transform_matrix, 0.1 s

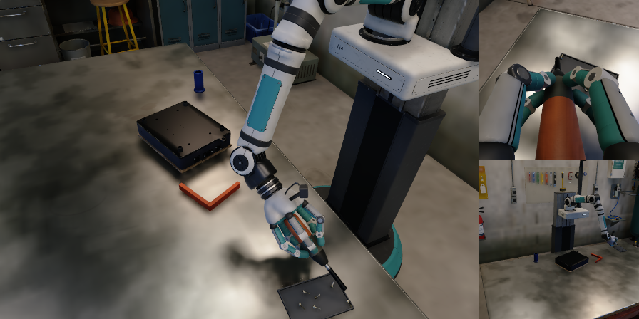R 499 364 92, -28 80 -52, 70 -20 -69, 31, tips 0 -21 145, 20 -6 146, 13 19 146, -15 21 146, -23 -7 145. Base. Camera 874 729 773, -34 -68 -65, -90 43 2
matrix: 0.657 0.699 -0.281 0.499 0.559 -0.203 0.804 0.364 0.505 -0.686 -0.524 0.092; gripper: 0.031; thumb: 0.000 -0.021 0.145; index: 0.020 -0.006 0.146; middle: 0.013 0.019 0.146; ring: -0.015 0.021 0.146; little: -0.023 -0.007 0.145
base: 0.000 0.000 0.000

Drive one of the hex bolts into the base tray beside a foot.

matrix: 0.739 0.653 -0.165 0.486 0.399 -0.227 0.889 0.350 0.543 -0.723 -0.428 0.077; gripper: 0.015; thumb: -0.001 -0.005 0.136; index: -0.010 0.002 0.125; middle: -0.004 0.000 0.132; ring: -0.001 -0.008 0.127; little: 0.010 0.008 0.119
